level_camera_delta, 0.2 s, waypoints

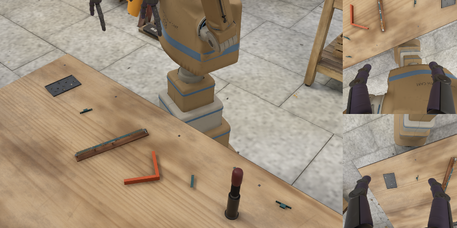R -327 840 1539, 0 100 0, 46 0 -89, 126, tips 0 -74 146, 0 74 147. L -87 757 1353, 0 100 0, -46 0 89, 126, tips 0 75 146, 0 -74 147. Base. Camera 1178, -1 67 74, 100 1 0

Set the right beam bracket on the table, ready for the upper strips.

R500500500500500500500 L500500500500500500500 B502499487
